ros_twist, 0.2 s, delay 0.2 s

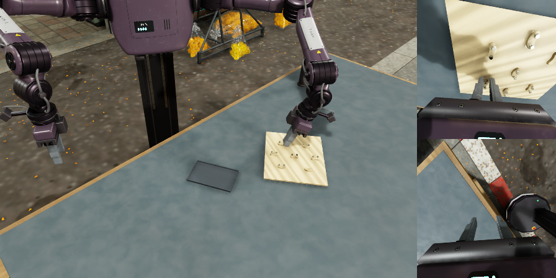R 504 -330 156, 0 0 -100, -100 0 0, 44. L 469 397 26, -10 -32 -94, 94 -34 2, 13. Base. Camera 1271 -79 772, -75 18 -64, 24 97 -1

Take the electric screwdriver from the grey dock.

right_twist: {linear: {x: 0.000, y: 0.000, z: 0.000}, angular: {x: 0.00, y: 0.00, z: 0.00}}
right_gripper: {position: 0.044}
left_twist: {linear: {x: 0.002, y: -0.059, z: 0.111}, angular: {x: 0.06, y: -0.10, z: -0.25}}
left_gripper: {position: 0.013}
cmd_vel: {linear: {x: 0.000, y: 0.000}, angular: {z: 0.00}}
